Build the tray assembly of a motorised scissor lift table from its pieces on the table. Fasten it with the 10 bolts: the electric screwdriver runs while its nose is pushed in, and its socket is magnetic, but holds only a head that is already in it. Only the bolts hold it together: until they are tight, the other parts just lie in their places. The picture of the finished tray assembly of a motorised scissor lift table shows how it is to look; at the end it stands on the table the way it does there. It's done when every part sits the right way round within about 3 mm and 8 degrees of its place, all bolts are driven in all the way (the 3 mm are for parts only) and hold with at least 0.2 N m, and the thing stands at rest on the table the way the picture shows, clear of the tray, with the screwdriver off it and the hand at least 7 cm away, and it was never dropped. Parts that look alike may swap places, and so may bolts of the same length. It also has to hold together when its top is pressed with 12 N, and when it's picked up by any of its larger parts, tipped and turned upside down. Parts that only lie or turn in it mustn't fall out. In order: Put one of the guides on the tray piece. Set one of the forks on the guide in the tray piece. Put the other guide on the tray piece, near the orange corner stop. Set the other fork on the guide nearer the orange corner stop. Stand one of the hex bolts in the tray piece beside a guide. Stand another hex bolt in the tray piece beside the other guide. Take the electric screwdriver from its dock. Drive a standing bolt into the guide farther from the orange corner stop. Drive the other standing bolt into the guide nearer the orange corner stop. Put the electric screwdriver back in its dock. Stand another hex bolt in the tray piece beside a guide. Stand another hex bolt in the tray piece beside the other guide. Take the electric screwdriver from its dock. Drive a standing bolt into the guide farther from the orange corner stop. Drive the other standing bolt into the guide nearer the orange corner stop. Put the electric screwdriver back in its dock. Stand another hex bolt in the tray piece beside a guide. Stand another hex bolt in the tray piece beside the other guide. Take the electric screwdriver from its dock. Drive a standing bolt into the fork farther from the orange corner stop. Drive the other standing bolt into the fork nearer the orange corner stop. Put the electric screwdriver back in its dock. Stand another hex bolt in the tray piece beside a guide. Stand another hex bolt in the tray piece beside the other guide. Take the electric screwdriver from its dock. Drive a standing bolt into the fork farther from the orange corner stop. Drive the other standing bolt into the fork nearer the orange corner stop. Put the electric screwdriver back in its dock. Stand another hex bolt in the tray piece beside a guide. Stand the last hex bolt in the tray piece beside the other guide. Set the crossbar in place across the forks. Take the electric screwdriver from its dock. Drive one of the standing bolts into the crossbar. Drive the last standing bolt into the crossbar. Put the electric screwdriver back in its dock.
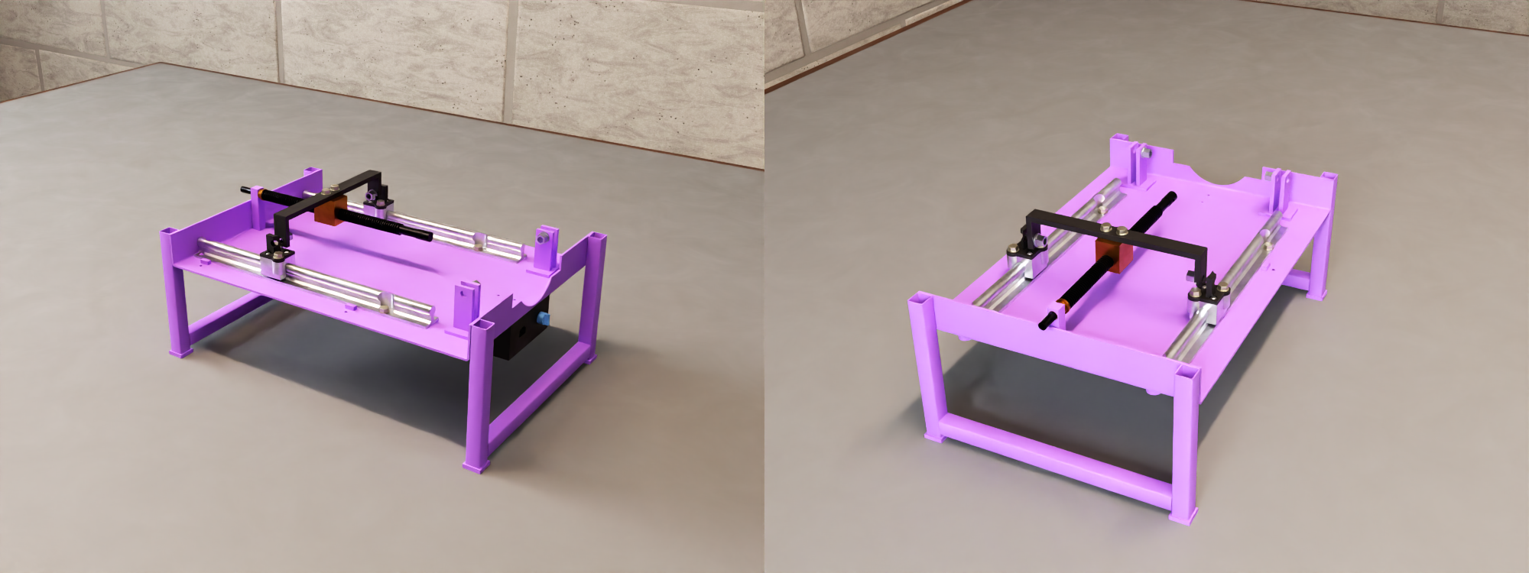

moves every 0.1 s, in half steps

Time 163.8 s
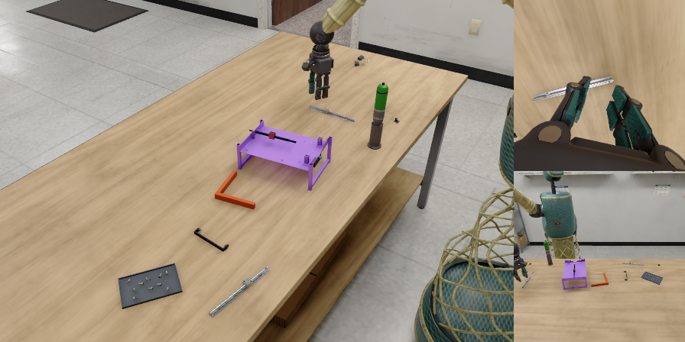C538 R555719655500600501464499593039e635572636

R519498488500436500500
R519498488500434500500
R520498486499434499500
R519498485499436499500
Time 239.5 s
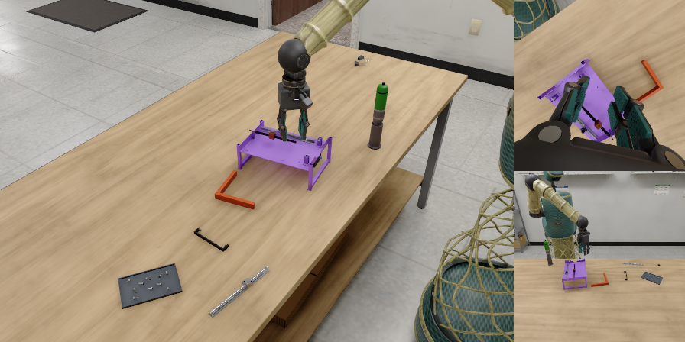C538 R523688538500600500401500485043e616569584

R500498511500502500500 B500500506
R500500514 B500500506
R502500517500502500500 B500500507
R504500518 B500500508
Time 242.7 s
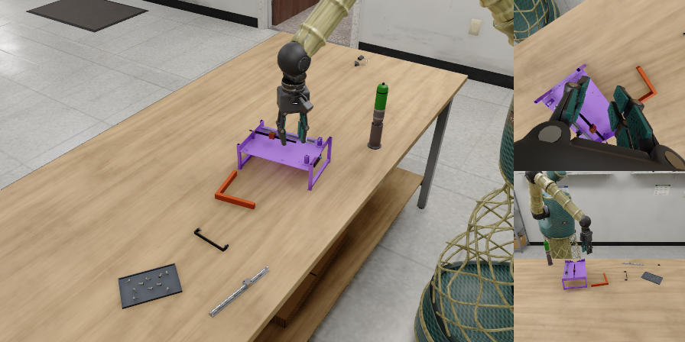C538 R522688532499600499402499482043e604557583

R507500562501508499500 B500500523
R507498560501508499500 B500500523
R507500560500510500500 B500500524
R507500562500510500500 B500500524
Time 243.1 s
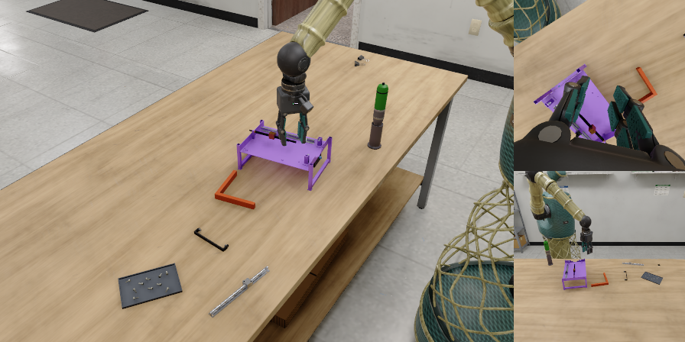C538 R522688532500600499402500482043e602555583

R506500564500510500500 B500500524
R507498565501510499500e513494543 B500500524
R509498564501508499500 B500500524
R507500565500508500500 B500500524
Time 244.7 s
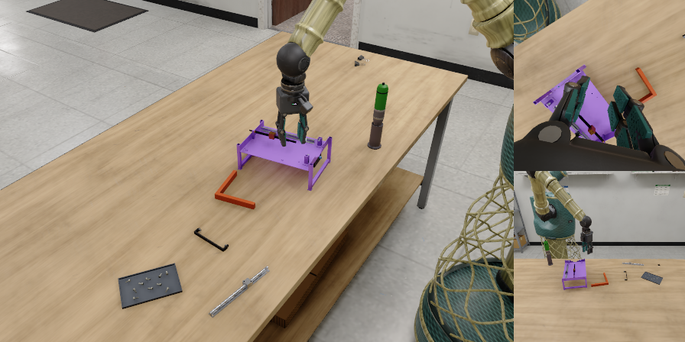C538 R522688532500600499402500482043e594548583

R509498567501510501500 B500500524
R509500567503510500500 B500500524
R507500565501510499500e515498544 B500500525
R504500565500510500500 B500500525
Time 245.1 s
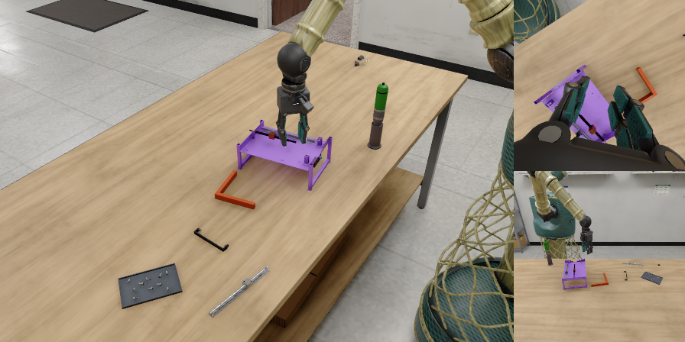C538 R522688532500600499402500482043e593547582

R507500565500510500500 B500500524
R509498567501510499500 B500500524
R507498565503510500500 B500500524
R507498562501508501500 B500500523
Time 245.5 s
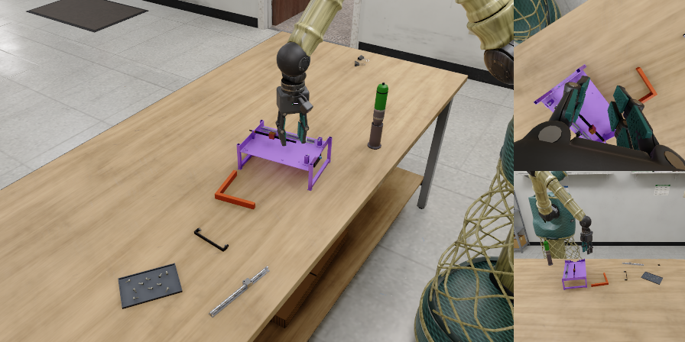C538 R522688532500600499402500482043e592546582

R509500564500508500500 B500500523
R507500565500510500500 B500500523
R507500562501510499500 B500500523
R507500560501510499500 B500500522
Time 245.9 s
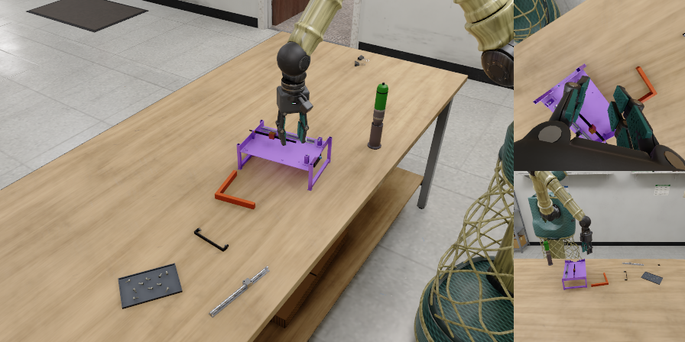C538 R522688532500600499402500482043e591545582

R507500560500508500500 B500500522
R509498561501508501500 B500500522
R507498560503510500500 B500500521
R507498557501510499500e516500537 B500500520
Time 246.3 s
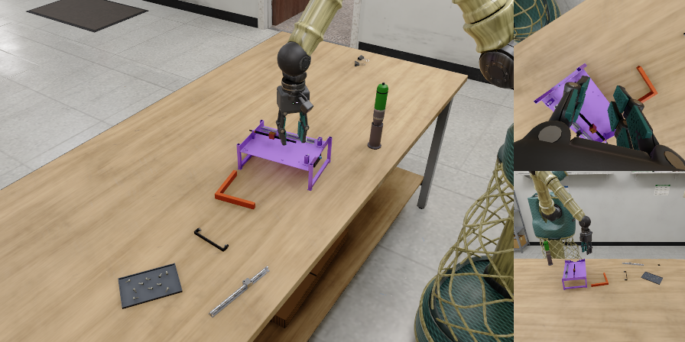C538 R522688533500600499402499483043e591544580

R507500557500508500500 B500500520
R506500558500508500500 B500500521
R506498552501508499500 B500500520
R507498551501508499500 B500500519
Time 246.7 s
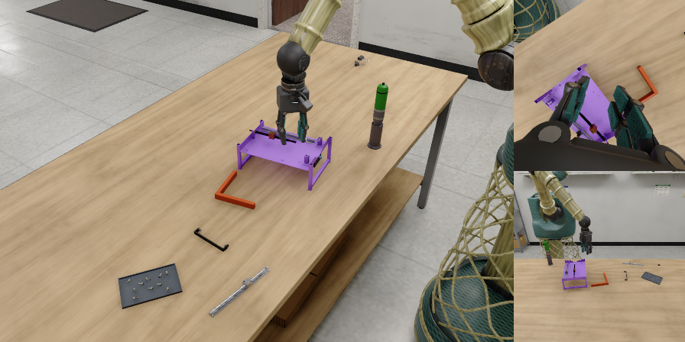C538 R522688533500600499401500483043e591544581

R507500551501508501500 B500500518
R506500552501508501500e518490513 B500500518
R506500550500506500500e518490510 B500500518
R508500548501506499500e517488506 B500500518
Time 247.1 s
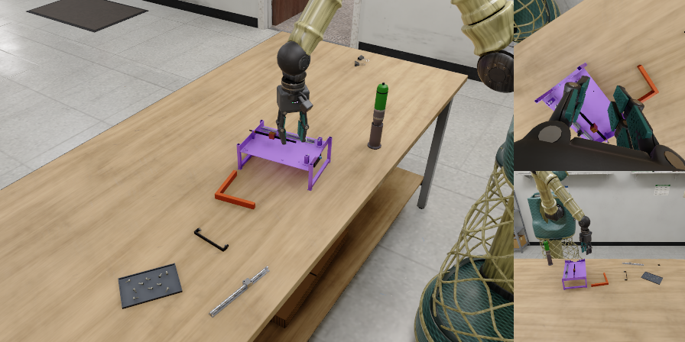C538 R522688534500600499401499483043e591542578

R506498547501508499500e516484493 B500500517
R505498545500508500500e516482485 B500500516
R506498547501506501500e517482483 B500500515
R506498544501506501500e516484485 B500500515
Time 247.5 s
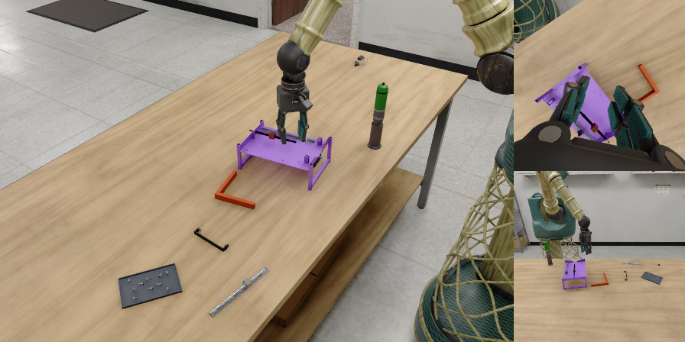C538 R522688535500600499401500483043e592539570

R506500541500506500500e513488488 B500500514
R505500540501506499500e512490489 B500500514
R505498540501506499500e511490492 B500500514
R506498535500506500500e510490493 B500500512
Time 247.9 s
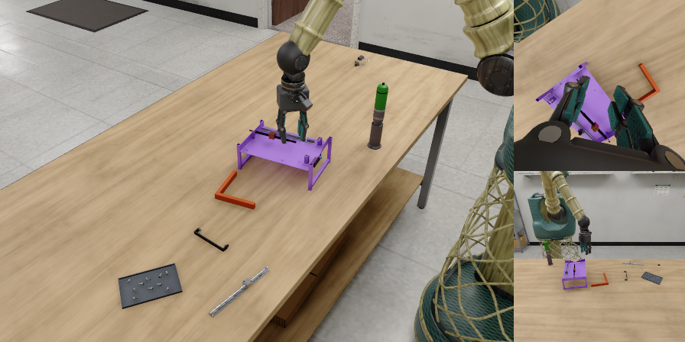C538 R522688535500600499401500484043e592536563

R506498535500506500500 B500500512
R505498534501504501500e509494495 B500500511
R504500533501504501500e509494489 B500500511
R504500530500504500500e507496493 B500500510
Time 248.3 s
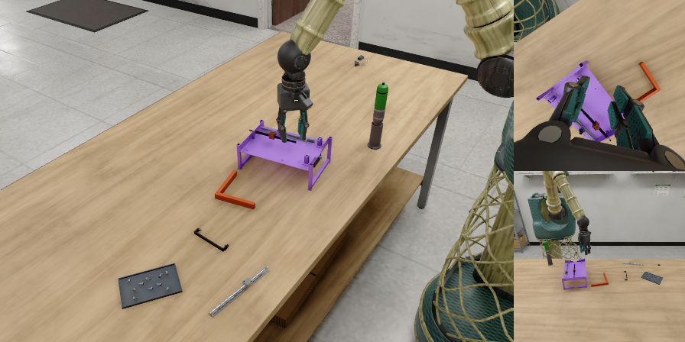C538 R522688536499600499401499484043e592535558

R504498527500504500500 B500500509
R505498528500504500500e506496497 B500500509
R504498524500504500500 B500500508
R502500523501504499500 B500500507
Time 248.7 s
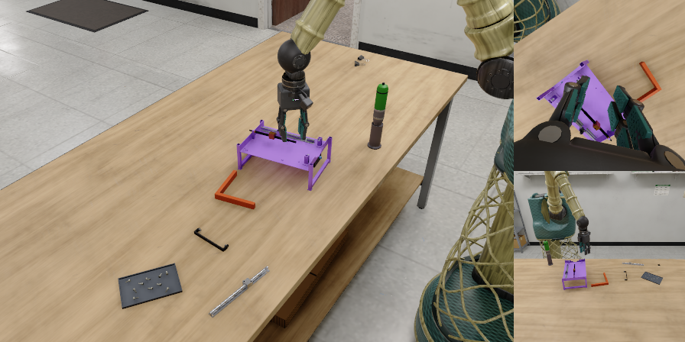C538 R522688537500600499401500484043e593534555

R502500523501504499500e501496496 B500500507
R502500520501504501500 B500500506
R504498516 B500500505
R504498516500502500500e504498501 B500500505
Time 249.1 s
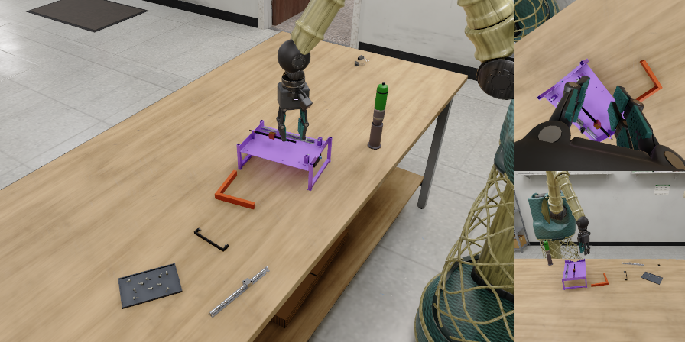C538 R522688538499600500401499485043e592533553

R504498516 B500500504
R501500513500502500500 B500500503
R501500510
R503500509 B500500502
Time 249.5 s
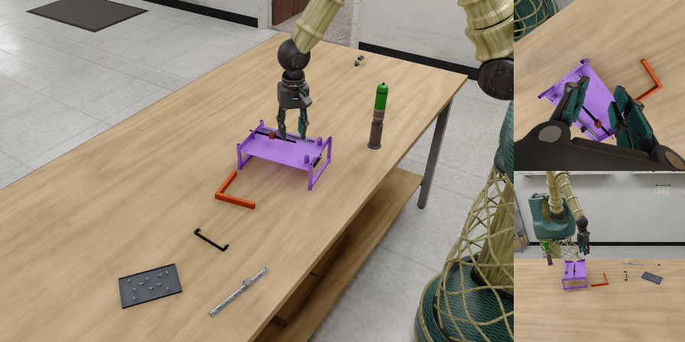C538 R522688539500600499401499485043e593533552

R504498507500502500500e502498493
R501498504
R501498504
R501500504
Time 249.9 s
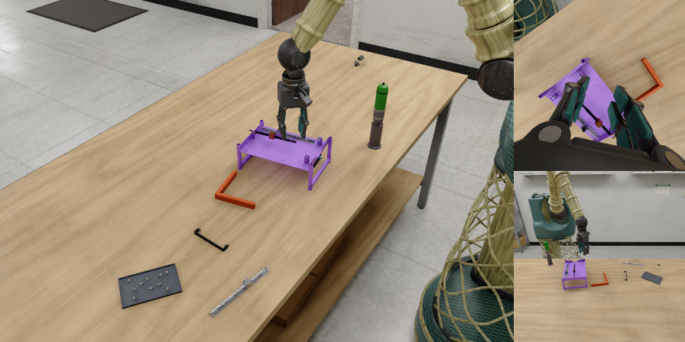C538 R523688540500600499401499486043e593533552

hold
hold
hold
hold
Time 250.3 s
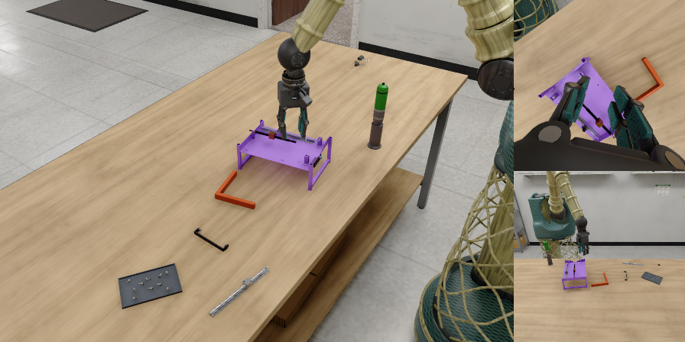C538 R523688540500600499401500486043e593533552

hold
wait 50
R499498496500502500500
R496498490500506500500e496498476
R488498481500510500500e491498453
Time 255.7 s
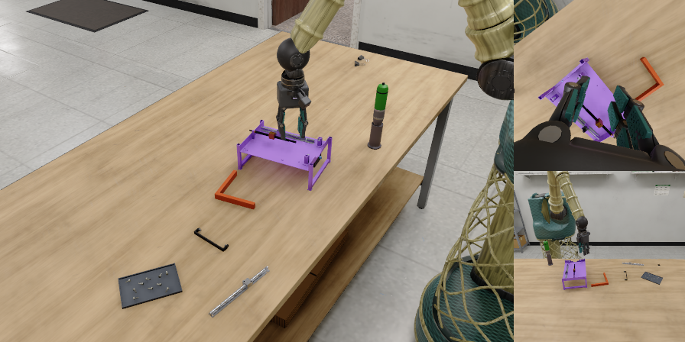C538 R522688539500600499401500489043e592533549

R479498473500516500500e486502439
R472498463500522500500e485506423
R466498453500528500500
R457500441500536500500
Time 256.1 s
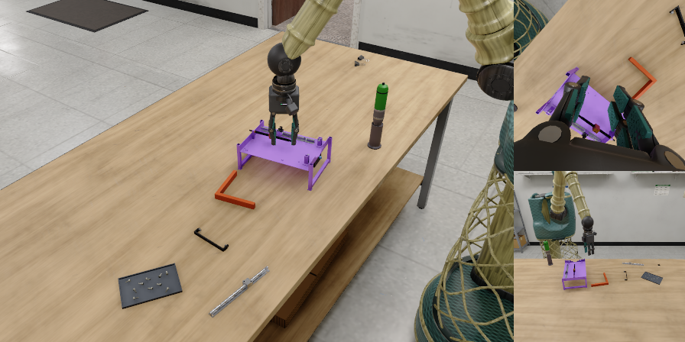C538 R516687531500600499400500505043e589534534

R449502433500540500500
R446504427500542500500
R445506423500546500500
R448506423500546500500e478534408
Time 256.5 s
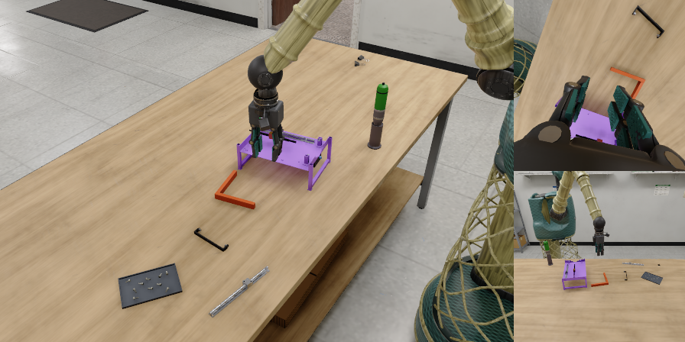C538 R502689513500600500409500541043e582540516

R446506424500544503500
R445506425500538503500
R445504428499532501500e477538444
R442504428499526501500
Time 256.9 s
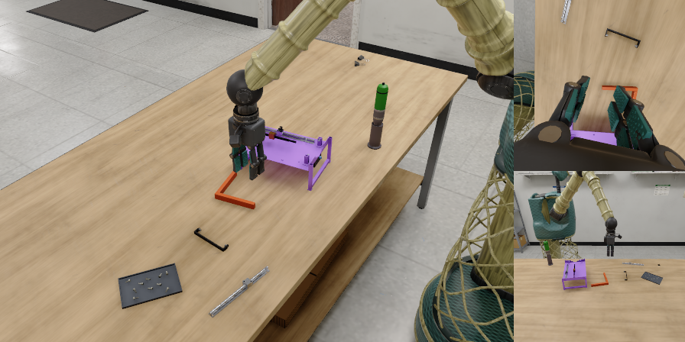C538 R489690497500600500424500565043e578549498

R443504427499520501500
R445502423500512500500
R445498420500506500500
R444500421499504501500
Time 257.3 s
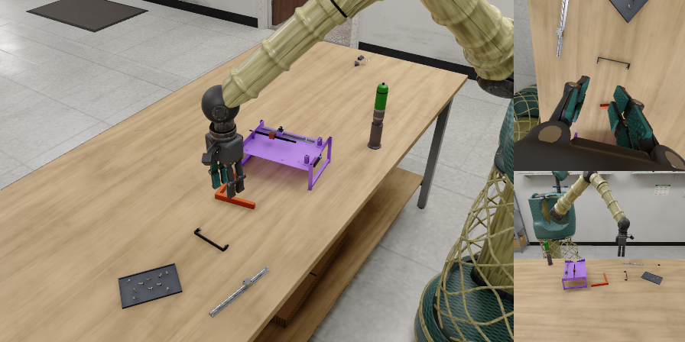C538 R476690479500600500430500571043e572559487

R442500420
R442500425
R445500428e477554464
R455500438
